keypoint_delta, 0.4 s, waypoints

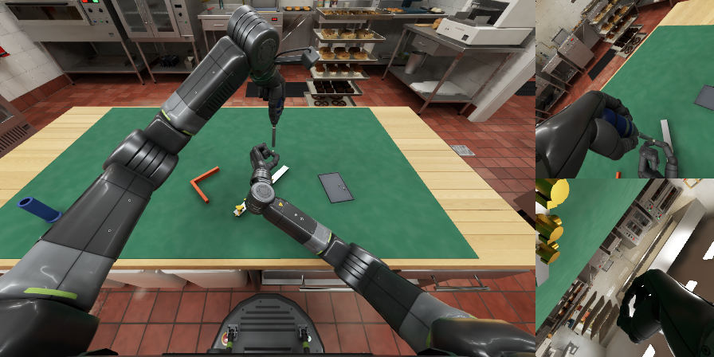R 23 422 488, 64 3 77, -77 0 64, 0, tips 18 41 106, 19 53 108, 7 44 66, -10 42 58, -22 40 54. L 21 274 483, 1 100 0, -28 0 -96, 24, tips 19 -26 124, 25 -64 125, 4 -65 125, -10 -43 56, -22 -42 50. Base. Head 0 46. Camera 588, 0 76 65, 100 0 0

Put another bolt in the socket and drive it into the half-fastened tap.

R500483500500500499500500499t500503499i501498499m500500500r500500500l500500500 L500499500505500513496500485t501466487i497514495m500518491r500500500l501501501 B500501500
